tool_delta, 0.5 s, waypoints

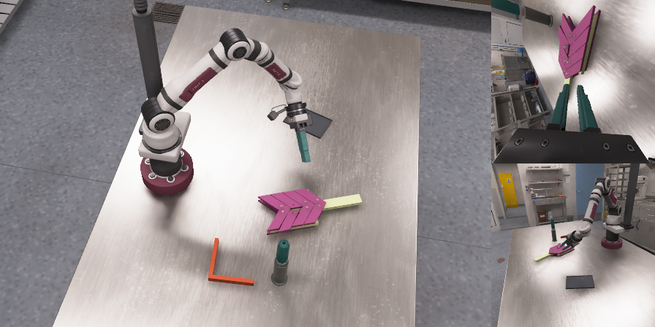R 204 1410 1076, 21 64 -74, -20 77 61, 15. Camera 1514, 1 80 60, 100 -1 0

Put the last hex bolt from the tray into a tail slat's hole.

R483527464483508561500
